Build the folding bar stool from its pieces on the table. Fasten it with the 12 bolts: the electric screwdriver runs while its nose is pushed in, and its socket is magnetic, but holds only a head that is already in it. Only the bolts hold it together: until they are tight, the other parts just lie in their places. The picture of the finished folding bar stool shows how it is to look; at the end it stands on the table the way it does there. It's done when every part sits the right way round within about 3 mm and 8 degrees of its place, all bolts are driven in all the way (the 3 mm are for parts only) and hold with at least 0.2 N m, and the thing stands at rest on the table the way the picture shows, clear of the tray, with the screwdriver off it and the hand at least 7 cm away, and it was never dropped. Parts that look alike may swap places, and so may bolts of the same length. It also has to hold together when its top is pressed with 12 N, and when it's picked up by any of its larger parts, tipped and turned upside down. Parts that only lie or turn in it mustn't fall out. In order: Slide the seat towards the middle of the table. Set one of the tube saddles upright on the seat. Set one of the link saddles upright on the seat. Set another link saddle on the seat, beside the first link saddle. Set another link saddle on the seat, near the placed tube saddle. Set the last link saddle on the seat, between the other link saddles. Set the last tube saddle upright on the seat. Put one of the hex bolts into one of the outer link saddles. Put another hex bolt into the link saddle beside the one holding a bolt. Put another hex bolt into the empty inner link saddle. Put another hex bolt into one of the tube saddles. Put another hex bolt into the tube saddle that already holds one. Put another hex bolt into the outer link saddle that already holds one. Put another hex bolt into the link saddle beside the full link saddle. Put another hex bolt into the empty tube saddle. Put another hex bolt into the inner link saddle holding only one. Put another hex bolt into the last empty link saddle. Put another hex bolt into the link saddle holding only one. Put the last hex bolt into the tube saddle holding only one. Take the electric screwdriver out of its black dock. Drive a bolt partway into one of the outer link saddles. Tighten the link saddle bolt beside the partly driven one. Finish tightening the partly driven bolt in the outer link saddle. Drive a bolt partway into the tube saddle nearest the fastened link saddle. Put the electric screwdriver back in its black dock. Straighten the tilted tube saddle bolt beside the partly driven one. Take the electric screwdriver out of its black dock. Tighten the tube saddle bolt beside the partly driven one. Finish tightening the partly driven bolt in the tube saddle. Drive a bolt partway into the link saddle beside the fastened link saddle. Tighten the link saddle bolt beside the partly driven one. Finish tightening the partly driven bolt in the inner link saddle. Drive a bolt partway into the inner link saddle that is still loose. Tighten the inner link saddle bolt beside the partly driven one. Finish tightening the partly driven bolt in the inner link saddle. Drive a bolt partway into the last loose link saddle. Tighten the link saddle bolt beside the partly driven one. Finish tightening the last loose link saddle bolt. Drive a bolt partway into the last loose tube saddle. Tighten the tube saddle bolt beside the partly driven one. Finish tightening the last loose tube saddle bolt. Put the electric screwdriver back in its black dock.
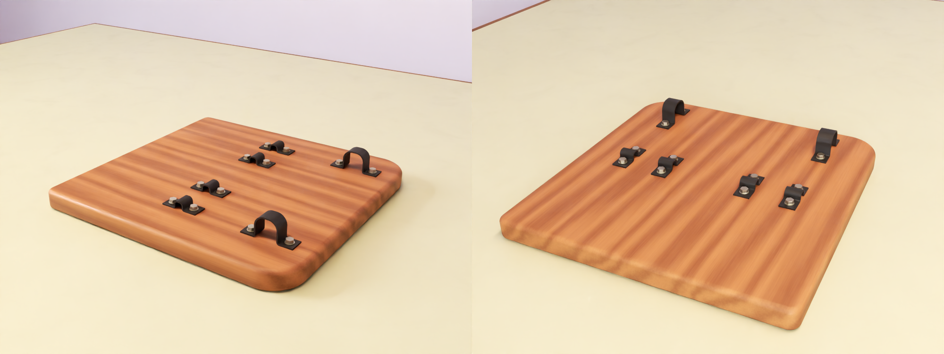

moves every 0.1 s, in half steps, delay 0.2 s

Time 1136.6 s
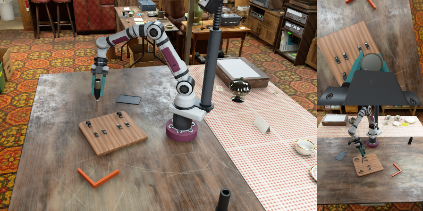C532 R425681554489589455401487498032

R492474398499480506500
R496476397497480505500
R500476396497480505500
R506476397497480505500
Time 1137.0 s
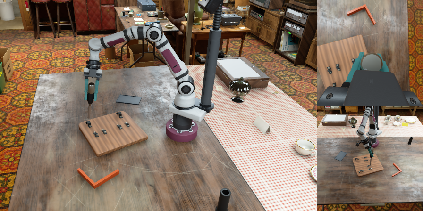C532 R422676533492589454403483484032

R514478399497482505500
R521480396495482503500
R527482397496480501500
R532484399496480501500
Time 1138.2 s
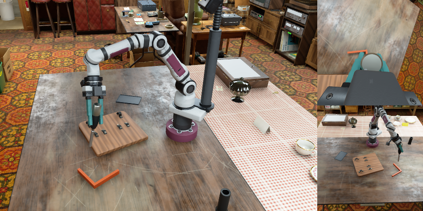C532 R442666471507587450418477447032

R576494425498482498500
R577494427498482498500
R580496434499482496500
R583500438499482496500
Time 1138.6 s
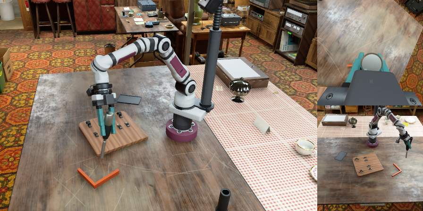C532 R458664454515586451426477437032

R588500444499482496500
R592500444501482496500
R594500447501482496500
R595502451501482496500
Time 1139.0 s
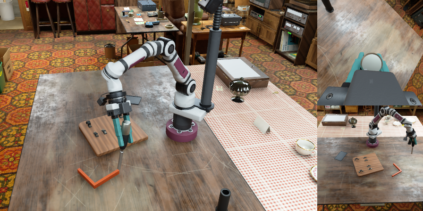C532 R476665441523586454434479428032

R597504458501482496500
R598504464501482494500
R601504469503482495500
R604504474503482495500
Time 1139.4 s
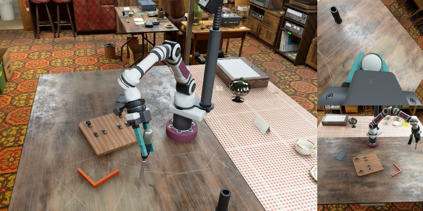C532 R496665431530586459443481420032

R605506480503482495500
R605508486505482495500
R605510490505482495500
R604512494505482497500
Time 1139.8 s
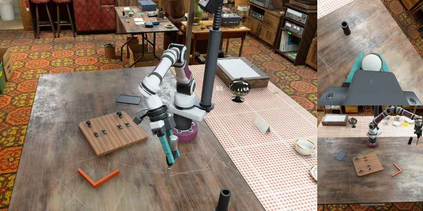C532 R518667426538586466454485413032

R604512500507484497500
R607512507507484495500
R606514513507482495500
R605516517507482495500
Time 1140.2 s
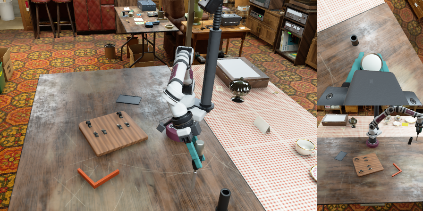C532 R540669426542587474465490407032

R598516519509484498500
R587518521509486498500
R565522520507488497500
R543528520507492497500
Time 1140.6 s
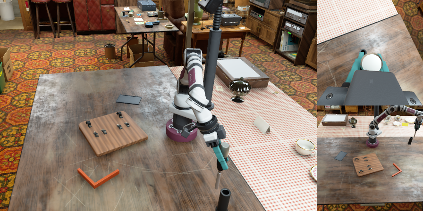C532 R561673429546587485476496403032

R522522513
R509510504
hold
hold
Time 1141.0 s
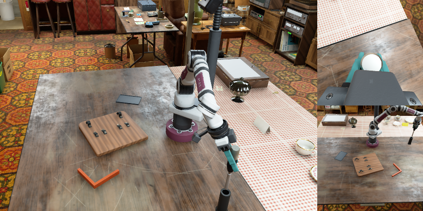C532 R569678432548587490481500402032

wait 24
R500502502
R500514502
R498528500
R498542500
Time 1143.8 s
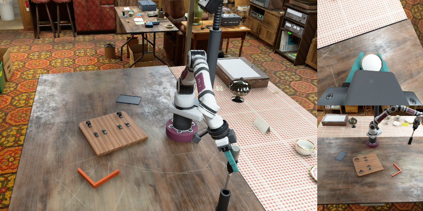C532 R569678432548587490481500402032

R500548502
R500554502
R498556500
R498552502
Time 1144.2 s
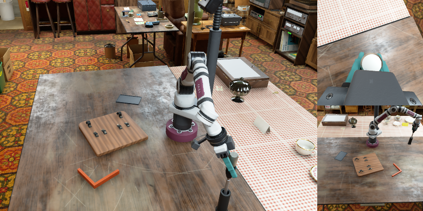C532 R569686433548587490481500402032

R500548502
R500540502
R500530502
R500516500
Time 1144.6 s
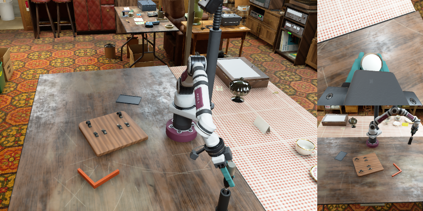C532 R569698433548587490481500402032

R500504500
hold
hold
hold
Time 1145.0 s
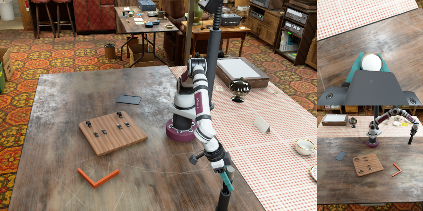C532 R569702433548587490481500402032

hold
R500502500
R500506500
R500510500
R500510500
R500510500
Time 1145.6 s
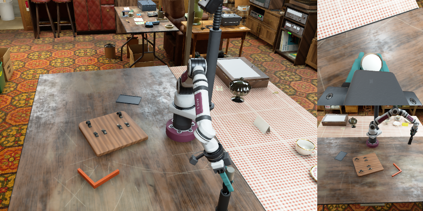C532 R569703433548587490481500402032

R500510500
R500512500
R498510500
R498506500
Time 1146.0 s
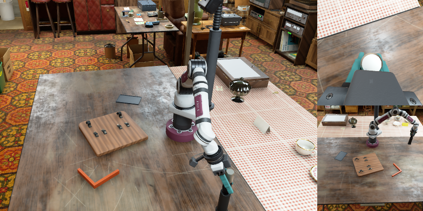C532 R569706433548587490481500402032

hold
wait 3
R500502502500498500516
hold
hold
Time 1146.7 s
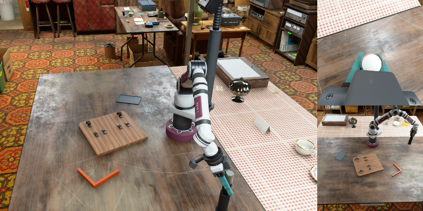C532 R569707432548587490481499402032

hold
hold
hold
hold
hold
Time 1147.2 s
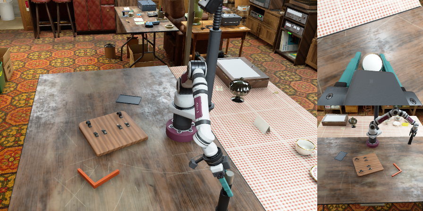C532 R569707433548587490482499402048

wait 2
R500496500
R500482498
R498464498
R498444500
R500432500
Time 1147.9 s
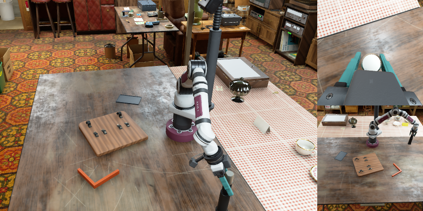C532 R569705432548587490481499402048

R502430500
R502436500
R502446502502500500500
R500456502
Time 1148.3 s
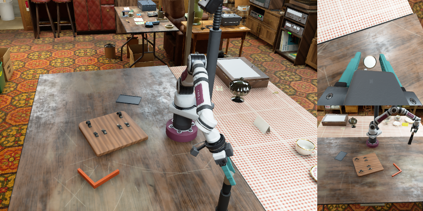C532 R569691433548587490481499402048

R500476500
R500490500
hold
hold
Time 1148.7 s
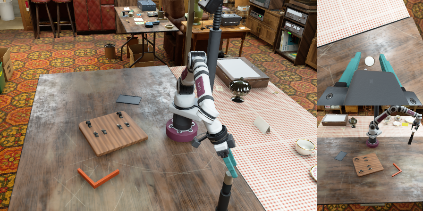C532 R569683433548587490481500402048

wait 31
R498498498498502498500
R485490484495510493500
R466482466492520488500
R445478451488530481500
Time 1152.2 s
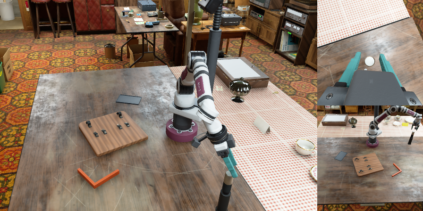C532 R569683433548587490481499402048

R429478441484536478500
R417480441484540478500
R410480445484542480466
R404480450483542484500
